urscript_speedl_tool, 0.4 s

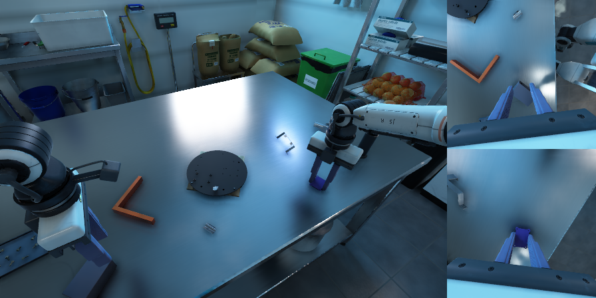R 312 531 440, 1 100 -1, 72 -1 -70, 34. L -248 428 186, 0 100 1, 50 1 -87, 46. Base. Head 0 41. Camera 1306, 0 66 75, 100 0 0

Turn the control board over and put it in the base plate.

speedl(in_tool([0.000, 0.001, -0.011, -0.01, 0.00, 0.00]), a=5) # right
rq_move(255) # right
speedl(in_tool([0.009, -0.002, -0.001, -0.07, 0.05, -0.07]), a=5) # left
rq_move(214) # left
set_base([0.000, 0.000, 0.000])
set_head([0.00, 0.00])
